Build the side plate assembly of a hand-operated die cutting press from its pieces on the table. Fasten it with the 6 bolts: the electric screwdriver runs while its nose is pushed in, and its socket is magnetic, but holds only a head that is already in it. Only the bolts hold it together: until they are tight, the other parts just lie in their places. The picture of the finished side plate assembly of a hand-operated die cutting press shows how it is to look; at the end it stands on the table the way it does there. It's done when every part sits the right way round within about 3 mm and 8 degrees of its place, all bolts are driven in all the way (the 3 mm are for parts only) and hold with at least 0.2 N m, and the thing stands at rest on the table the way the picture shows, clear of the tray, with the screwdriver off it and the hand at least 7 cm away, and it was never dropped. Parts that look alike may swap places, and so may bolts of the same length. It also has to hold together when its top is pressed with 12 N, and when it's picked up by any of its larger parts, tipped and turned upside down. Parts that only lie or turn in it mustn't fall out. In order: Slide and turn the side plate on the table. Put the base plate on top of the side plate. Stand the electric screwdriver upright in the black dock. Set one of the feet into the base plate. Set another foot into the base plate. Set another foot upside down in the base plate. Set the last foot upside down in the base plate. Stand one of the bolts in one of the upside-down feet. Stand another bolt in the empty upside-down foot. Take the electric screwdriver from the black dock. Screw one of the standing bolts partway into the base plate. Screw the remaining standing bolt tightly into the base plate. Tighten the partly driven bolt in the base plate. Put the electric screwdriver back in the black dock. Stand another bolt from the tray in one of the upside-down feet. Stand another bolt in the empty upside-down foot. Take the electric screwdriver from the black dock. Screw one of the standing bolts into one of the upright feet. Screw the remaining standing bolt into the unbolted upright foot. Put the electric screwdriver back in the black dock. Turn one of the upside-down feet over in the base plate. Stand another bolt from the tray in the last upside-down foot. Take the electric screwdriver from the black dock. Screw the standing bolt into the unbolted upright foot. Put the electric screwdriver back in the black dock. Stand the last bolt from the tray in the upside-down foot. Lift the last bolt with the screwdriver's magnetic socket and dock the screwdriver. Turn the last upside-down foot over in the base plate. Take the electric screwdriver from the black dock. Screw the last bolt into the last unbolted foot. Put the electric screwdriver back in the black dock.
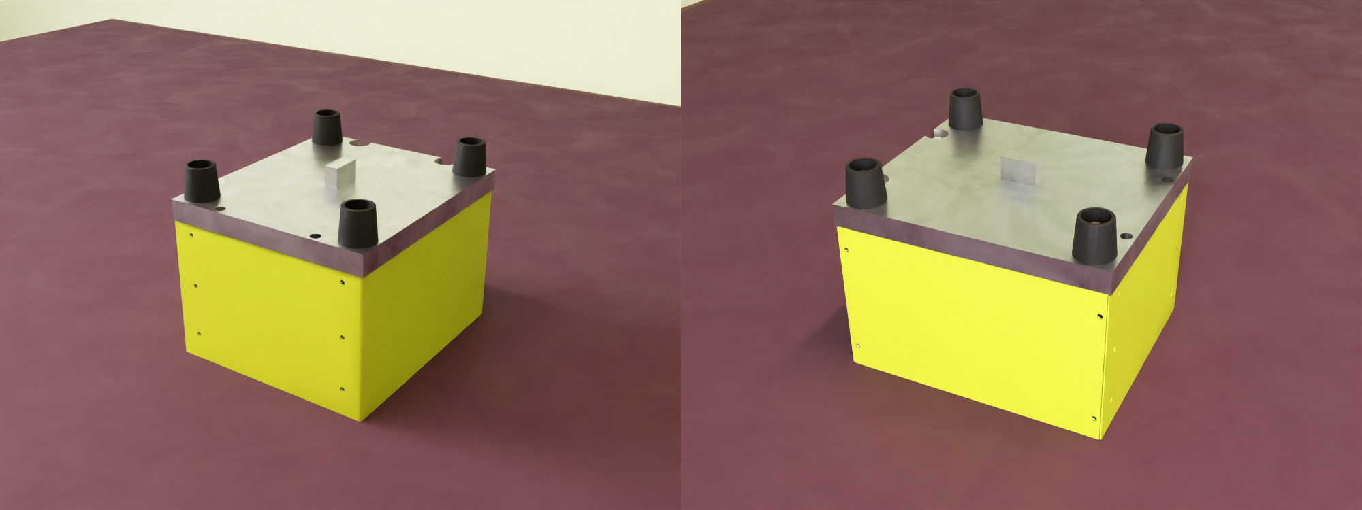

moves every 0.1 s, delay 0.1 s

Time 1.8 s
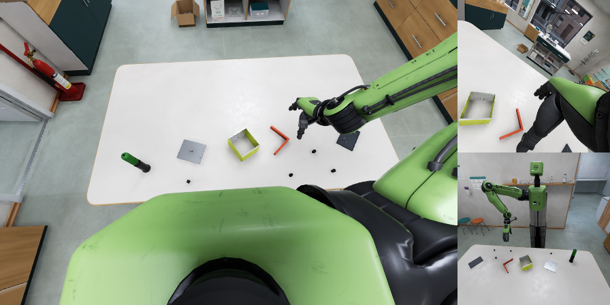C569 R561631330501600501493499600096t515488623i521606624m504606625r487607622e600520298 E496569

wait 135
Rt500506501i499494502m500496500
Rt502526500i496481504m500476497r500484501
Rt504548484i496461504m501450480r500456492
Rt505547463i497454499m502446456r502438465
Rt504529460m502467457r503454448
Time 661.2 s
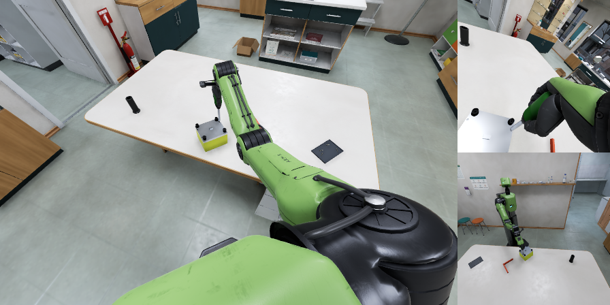C556 R488631411499600500480500598028t516524624i524566625m506567626r490543556e519600321 E478556

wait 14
R500501500
R500504500
R500504500
R500502499
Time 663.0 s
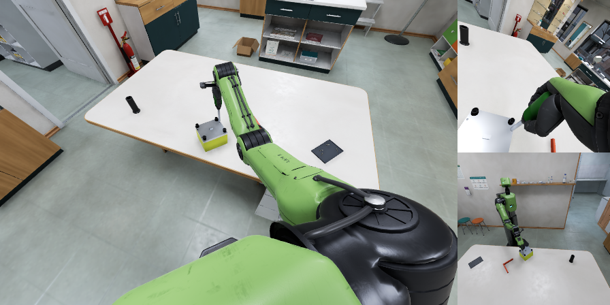C556 R488633412499600500480500598028t516524624i524566625m506567626r490543556e519601321 E478556

R500501499
R500501499
hold
hold
hold
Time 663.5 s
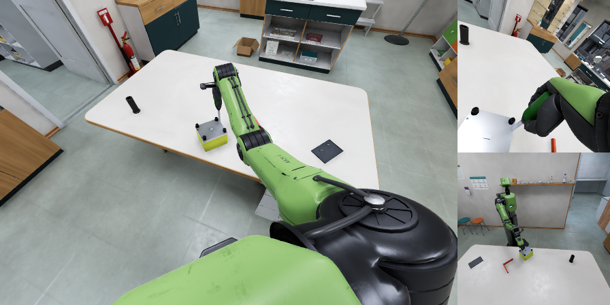C556 R488633412499600500480499598028t516524624i524566625m506567626r490543556e519601321 E478556

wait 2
R500502500
R500504501
R500505501
R500505501
R500506501
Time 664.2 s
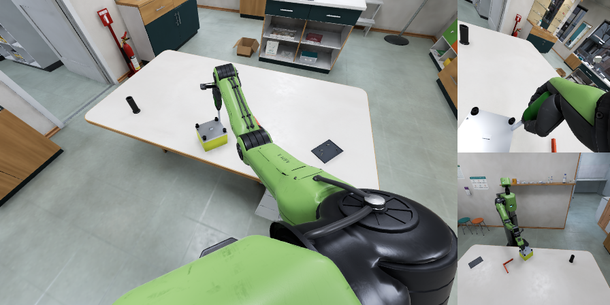C556 R488634412499600501480499598028t516524624i524566625m506567626r490543556e519601321 E478556

hold
hold
hold
hold
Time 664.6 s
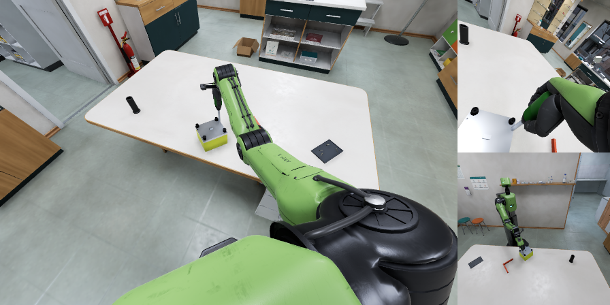C556 R488634412499600501480499598028t516524624i524566625m506567626r490543556e519601321 E478556

hold
hold
hold
hold
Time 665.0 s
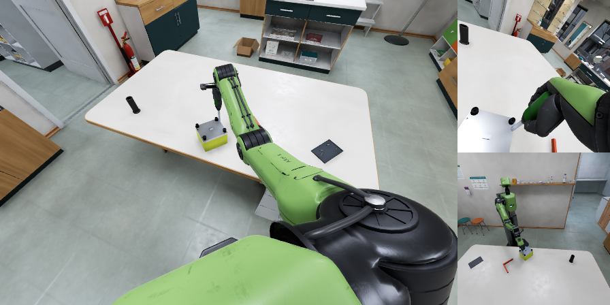C556 R488634412499600500480499598028t516524624i524566625m506567626r490543556e519601321 E478556

hold
hold
hold
hold
